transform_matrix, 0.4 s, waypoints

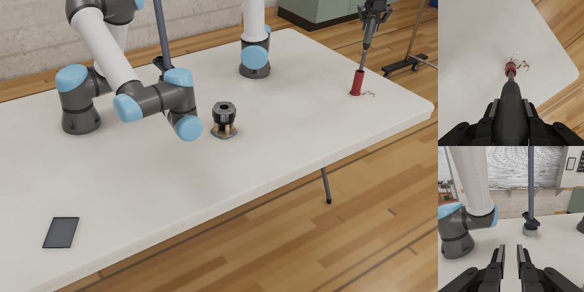R 395 -211 240, -97 20 -17, 20 98 0, 17. L 454 683 310, 1 0 -100, 66 76 0, 32. Camera 1531 -727 985, -66 43 -61, 54 84 1
right matrix: -0.166 0.199 -0.966 0.395 0.033 0.980 0.197 -0.211 0.986 0.001 -0.170 0.240; gripper: 0.017
left matrix: -0.755 0.655 0.011 0.454 0.655 0.755 -0.004 0.683 -0.011 0.004 -1.000 0.310; gripper: 0.032

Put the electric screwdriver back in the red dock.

right matrix: -0.167 0.199 -0.966 0.395 0.035 0.980 0.196 -0.211 0.985 -0.001 -0.171 0.240
left matrix: -0.755 0.655 0.012 0.453 0.655 0.756 -0.005 0.682 -0.012 0.004 -1.000 0.258; gripper: 0.021
